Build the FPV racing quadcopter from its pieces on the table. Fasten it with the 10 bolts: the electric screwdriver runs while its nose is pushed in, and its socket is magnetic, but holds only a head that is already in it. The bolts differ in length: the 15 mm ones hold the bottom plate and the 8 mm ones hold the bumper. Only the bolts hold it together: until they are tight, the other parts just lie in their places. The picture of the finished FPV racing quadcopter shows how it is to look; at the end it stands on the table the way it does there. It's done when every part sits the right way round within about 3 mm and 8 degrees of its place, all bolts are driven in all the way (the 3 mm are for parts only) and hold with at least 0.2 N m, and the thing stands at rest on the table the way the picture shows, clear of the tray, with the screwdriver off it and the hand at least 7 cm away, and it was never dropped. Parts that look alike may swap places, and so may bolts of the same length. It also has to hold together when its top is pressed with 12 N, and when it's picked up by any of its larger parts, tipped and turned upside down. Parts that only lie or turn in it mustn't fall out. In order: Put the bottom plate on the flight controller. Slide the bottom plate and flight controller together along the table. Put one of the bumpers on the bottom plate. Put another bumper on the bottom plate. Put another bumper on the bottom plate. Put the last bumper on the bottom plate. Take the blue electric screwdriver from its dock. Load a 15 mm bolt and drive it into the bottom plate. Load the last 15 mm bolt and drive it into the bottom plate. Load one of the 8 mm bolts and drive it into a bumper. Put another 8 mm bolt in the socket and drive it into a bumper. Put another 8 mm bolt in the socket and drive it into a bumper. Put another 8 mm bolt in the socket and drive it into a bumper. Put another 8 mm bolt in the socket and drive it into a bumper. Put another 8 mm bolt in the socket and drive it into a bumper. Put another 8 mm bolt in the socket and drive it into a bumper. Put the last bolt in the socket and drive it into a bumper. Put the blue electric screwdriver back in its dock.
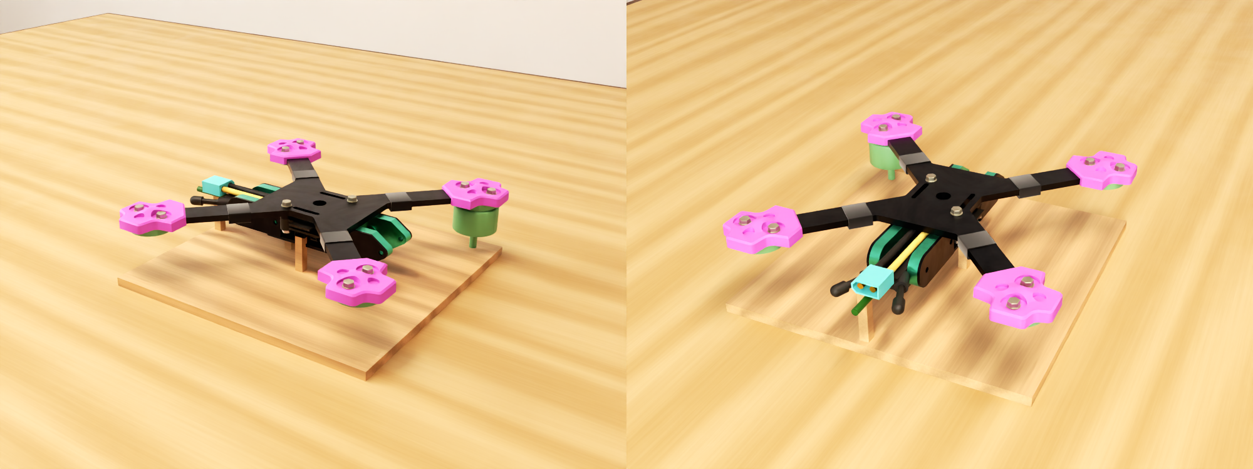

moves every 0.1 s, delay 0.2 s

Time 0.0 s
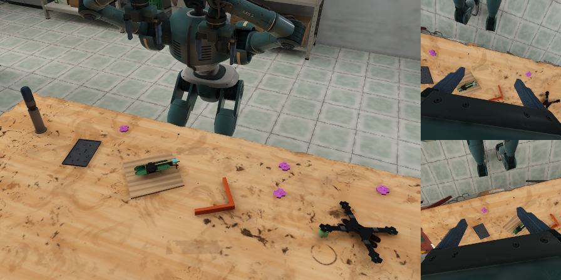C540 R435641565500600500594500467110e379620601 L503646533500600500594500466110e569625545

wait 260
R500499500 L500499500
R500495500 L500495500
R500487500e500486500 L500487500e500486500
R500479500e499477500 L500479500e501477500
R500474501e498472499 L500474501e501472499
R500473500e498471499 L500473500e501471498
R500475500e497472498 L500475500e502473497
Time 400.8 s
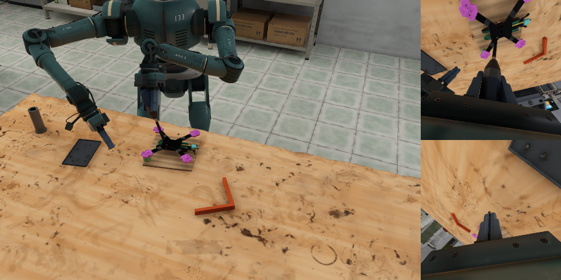C540 R412710492553576463451563560002e334643564 L445676505493586449580475446034e519653542

R495497518470479502500 L490473500507500511500
R491497519472483502500 L484482503504500507500e490491497
R492498517476486502500 L479492506502500503500
R494498515478488502500 L477497506
R494497514479490503500 L477498507500500501500
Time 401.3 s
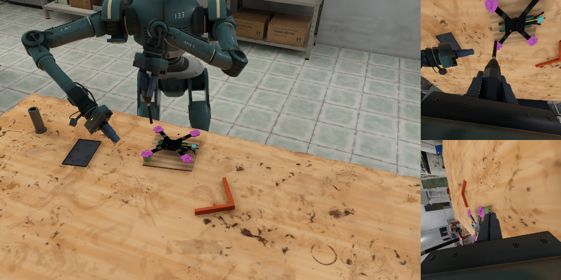C540 R413708500569554452437578498002e326651578 L440662505475589462583499444034e516649541

R495498514480491503500 L478499508
R495498514480491503500 L479500508
R494498514480491503500 L479500508
R494497514479492503500e498517526 L479500508
R494497513478494503500 L479499508
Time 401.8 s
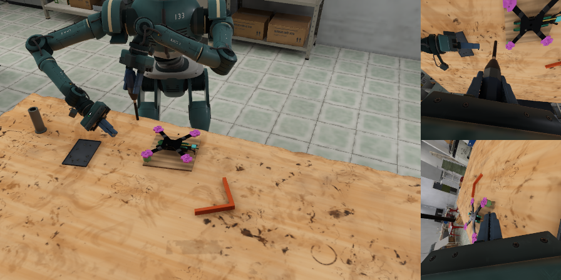C540 R410707507575540447437567462002e322660590 L429662508474589462583501444034e508648540

R494497513478494504500e500515525 L478499508
R493497515476494504500e502516526 L476500508
R493496516473494504500 L474500508
R493497517473495504500 L475501508e481490503
R496498514474496504500 L483504506e490489502
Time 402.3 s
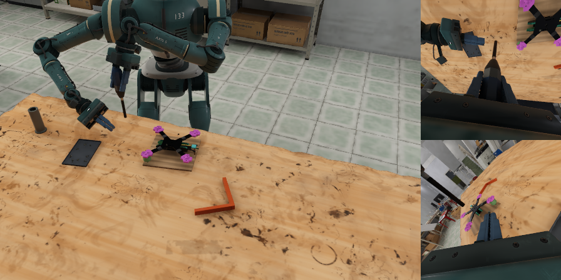C540 R405705516580520444441536428002e323671608 L415663513474589462583500444034e495646542

R501499509477497504500e513527519 L493506504
R511500500485498503500 L498505502e500499500
R517500492492499501500e507519491
R516499492 L500498500e500496499
R511501494
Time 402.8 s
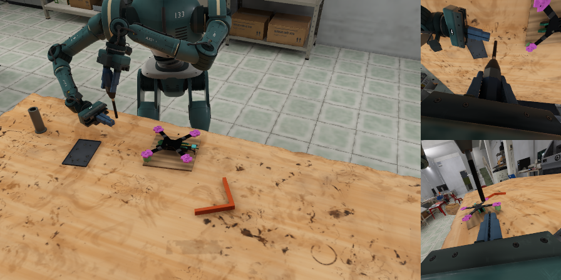C540 R406705521583503444444503417002e329681616 L408665515474589462583500444034e492644542

R505498497
R502500500
hold
hold
hold
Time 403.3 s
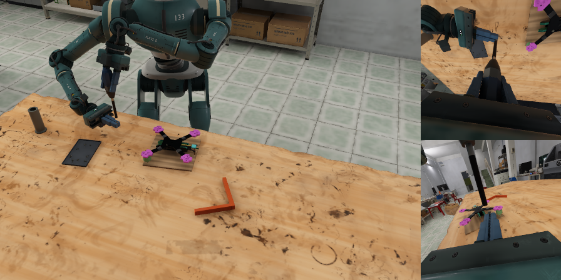C540 R411704518583502444444501417002e330686612 L408665515474589462583501444034e492643542

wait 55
L500501499
L500503497
L500505497
L500505499
L500504500
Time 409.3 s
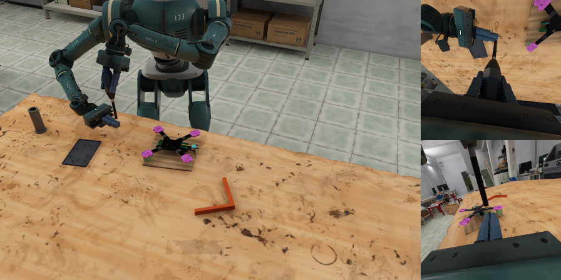C540 R411704518583502444444501417002e330686612 L408666514474589462583500444034e492644542

R500499500 L500503500
L500502500
L500502501
L500503501
L500504500
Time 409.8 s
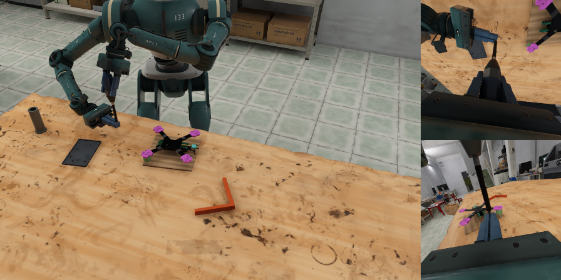C540 R411704518583502444444501417002e330685612 L408669514474589462583500444034e492645542

L500506500
L501508500
R501497500499499500500 L501505500
L501498500
L500496501
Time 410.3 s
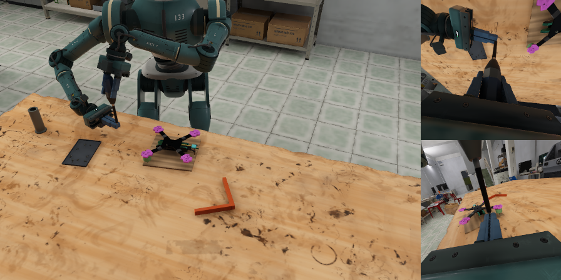C540 R411705518583503444444501417002e329685612 L408671514474589462583501444034e493647542

L500497501
hold
L500498500
hold
hold
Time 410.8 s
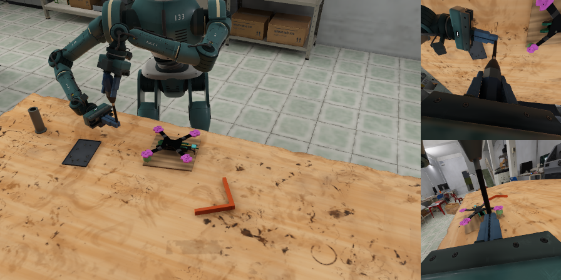C540 R411704518583502445445500417002e329685612 L408669514474589462583500444034e493646542

hold
hold
hold
hold
hold
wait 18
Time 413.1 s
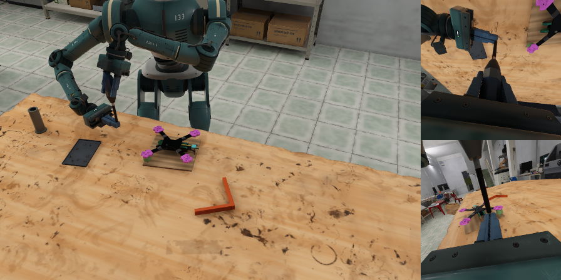C540 R411704518583502445445500417002e329685612 L408669514474589462583500444034e492646542

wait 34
R500500500500500500515
R500501500500500500508
hold
R500500500
hold
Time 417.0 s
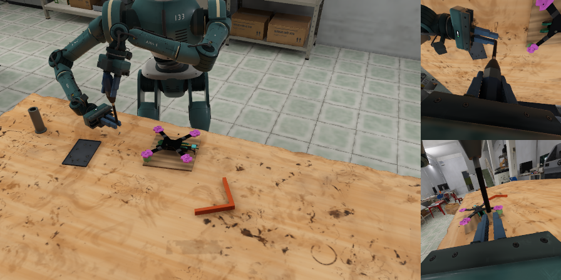C540 R411705518583502445445500417010e329685612 L408669514474589462583500444034e492646542

R497499502 L500494500
R493499504 L501486500
R487500508502501500500 L508485498
R480502511505501501500 L519491494
R480504509511502502500 L531498489
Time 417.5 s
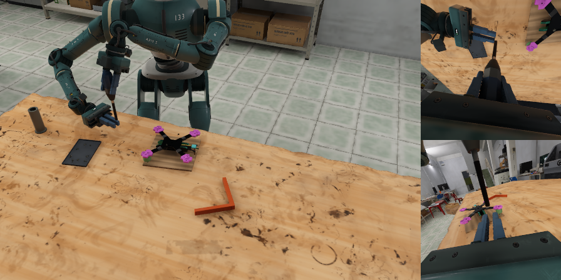C540 R409704519583502445445501417010e329685613 L408666514474589462583501444034e492644542

R483505504518504504500 L539505487
R486507500523504505500 L542508487
R489510498526505506500 L542507487e538507500
R489509497525506506500 L538506488
R490507497520506505500 L531504491
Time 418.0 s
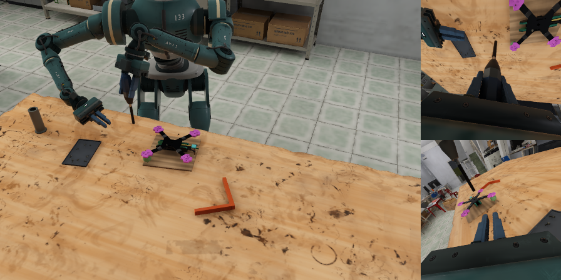C540 R399708522578530445438525426010e319661609 L430667507474589462583501444034e512648540

R491505498517505504500 L527504493499499499500
R492505499516505504500 L526504493
R493505499516506505500 L526503493
R493505499517508505500 L527503492
R492506498517509505500 L527504492
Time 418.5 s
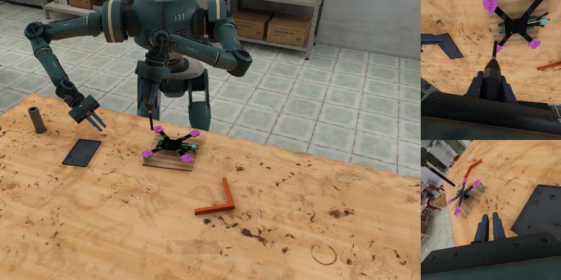C540 R394711520570552451429540442010e317651604 L445670503475589461583499445034e523651542

R490507498518510506503 L527505491
R487507498522513508503 L527507491
R485508498524516510503 L523511492
R483508498524518512496 L513515495
R483507498522519513500 L504514499
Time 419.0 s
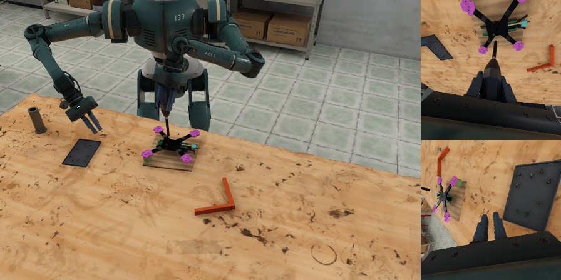C540 R389714519553576462415546474013e318652601 L460674498475589461583500445034e536654546

R484507498521520513500 L500508500
R485507499520521514500 L500503500
R485507500518521515500
R486508500517520515500
R488510500515517513500
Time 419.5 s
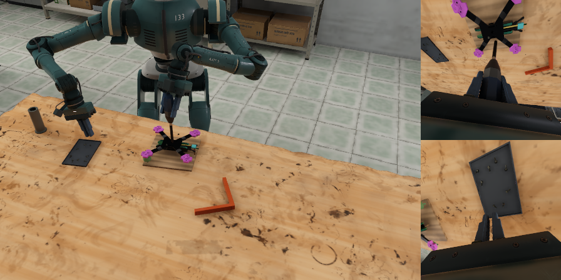C540 R379719518517597486406521528007e324662586 L462679497475589461583500445034e539658548

R492512500510512509500
R496513501505506505500
R498510501
R500505501
hold
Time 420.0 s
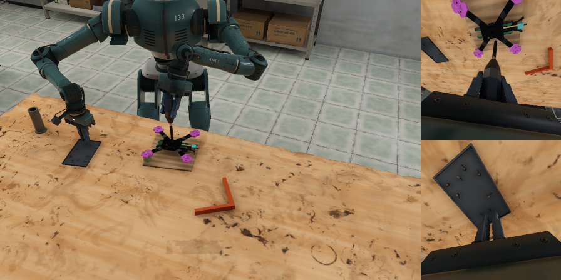C540 R375724517501600500412501547007e329667578 L462679497475589461583500445034e539658548

hold
hold
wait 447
R502497499500498500500
R507491497500493500500
R515483496500487500500
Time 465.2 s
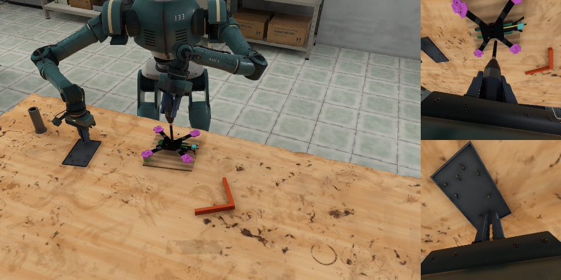C540 R376725517501600500411501545007e330667578 L461679497475589461583500445034e539658548

R523476495500479500500
R531474493500474500500
R536480491500473500500
R539488489500472500500
R543495488500472500500
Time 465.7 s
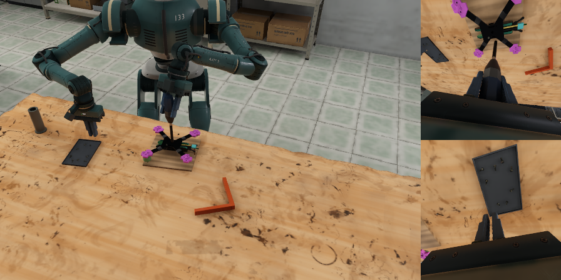C540 R388714515501600500401501512007e334667571 L462679497475589461583499445034e539658548

R545502488500472500500
R543510490500473500500
R539518491500473500500 L500499500
R532525491499473500500
R527528493499475500500
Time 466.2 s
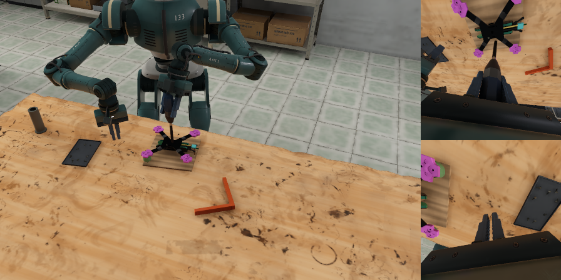C540 R413716509501600501411501455007e353670553 L462679497475589461583499445034e539658548

R519522496500482499500
R511513498500490499500
R504505499499496500500
hold
hold
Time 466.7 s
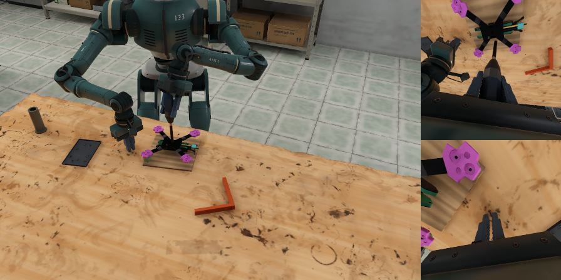C540 R422726507500600501428501431007e361673550 L461679497475589461583500445034e539658548

hold
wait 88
R500501500500499500500
R500502501
R500503501501498500500
R499503501
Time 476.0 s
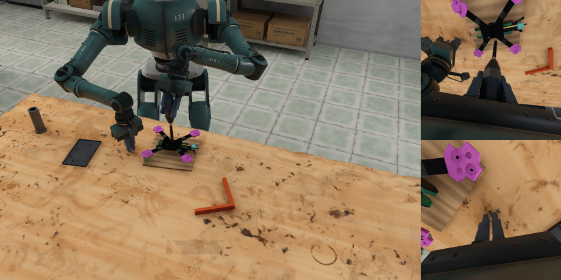C540 R422726506500600500428501430007e361673550 L462679497475589461583500445034e539658548

R499504500
R500504500
R500504500
R500504500
R500504500
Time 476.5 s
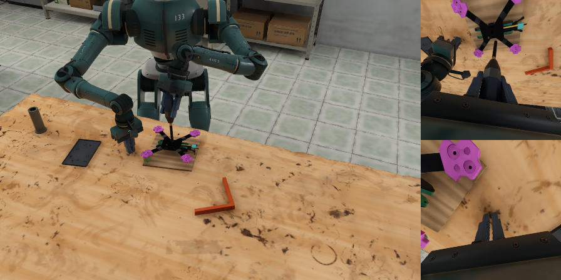C540 R422728507500600501429501429007e361674551 L461679497475589461583500445034e539658548

R500500500
hold
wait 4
R500500500500500500493
R500500501
hold
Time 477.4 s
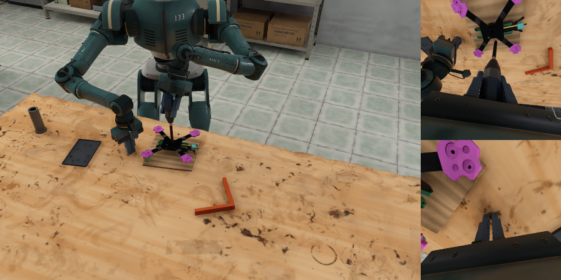C540 R422729507500600501429501429007e361674551 L462679497475589461583500445034e539658548

hold
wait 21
R500499500 L500498500
R500495500 L497492501
R499489499499500499500 L494485501
R494481492496499494500 L488474501
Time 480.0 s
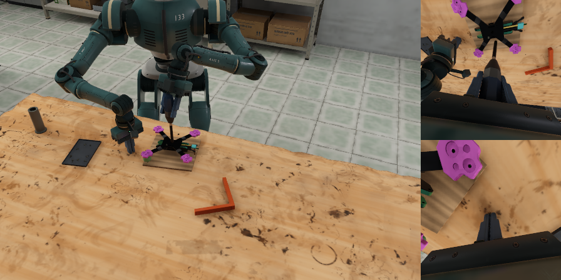C540 R422729507500600501429501429002e361674551 L461679497475589461583500445034e538657548

R488475483492498488500 L484465501
R482474474488497483500 L482461501
R479474467485497480500 L482460501
R478473465484497478500 L478465502
R478473467483497478500 L472473505
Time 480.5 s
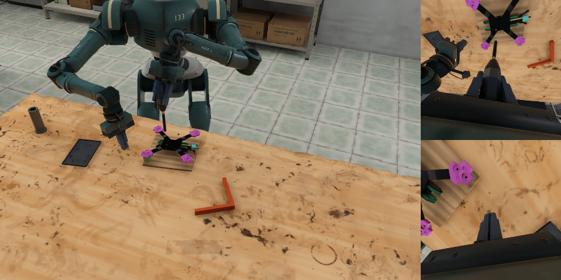C540 R416717498521597487432505426002e348670557 L454662497475589461583500445034e528646543

R477473470483497478500 L464484506
R478473476483497478500 L458494506
R482477490482497478500 L456499505
R486482506482498478500 L456499504
R491487524482498479500 L457499504e464489502
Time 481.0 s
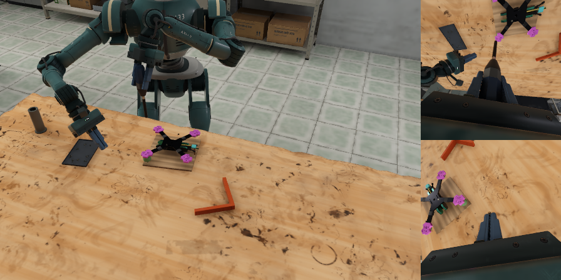C540 R404702482559572462440508421002e336672571 L435653500475589462583500445034e510639540

R494491536482498480500 L458498505
R496494540484498481500e481504551 L460498504500501501500
R497496539486498482500e487506544 L463499503
R499495535487498483500e496513540 L468499503
R503495531487498485500 L477503504
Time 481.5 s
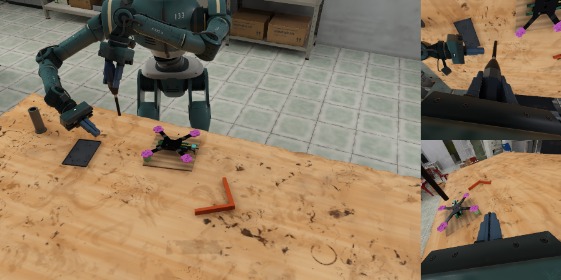C540 R399696498579530447444503417002e325674598 L412653502475589462583500444034e489635543

R508496522489499487500 L488507502
R515497508493499492500 L496506500
R519498497497499497500 L500502500
R517499493 L501501500
R511500495
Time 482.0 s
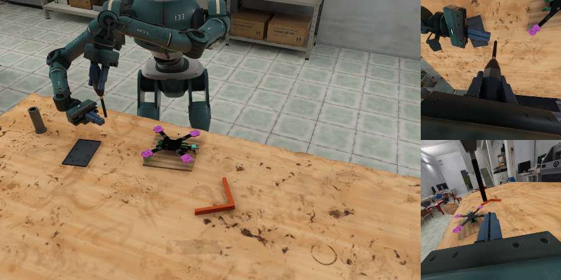C540 R402694508584502445445500416002e330686607 L403655503474589462583500444034e483635545

R505500498
hold
hold
hold
hold
hold
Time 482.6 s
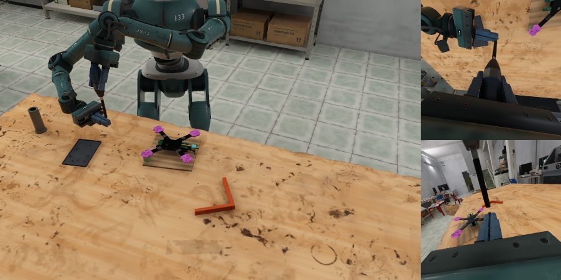C540 R406694506584502445445500416002e331687605 L403656502474589462583500444034e484635545

hold
hold
hold
hold
R500500500
hold
hold
R500500500
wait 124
L501500500
L501502501
L501504500
L501505500
L501504500
L501503500
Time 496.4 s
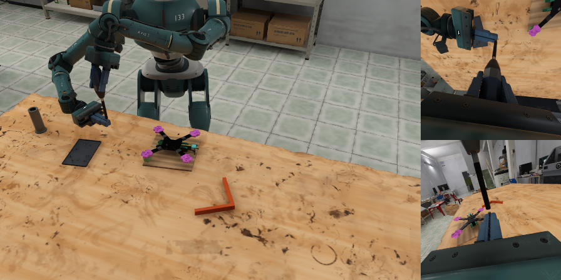C540 R406694506584502445445500416002e331687605 L404657502474589462583500444034e484636544

L500502501
L500502501
L500502500
R500499500 L500503500
L500506500
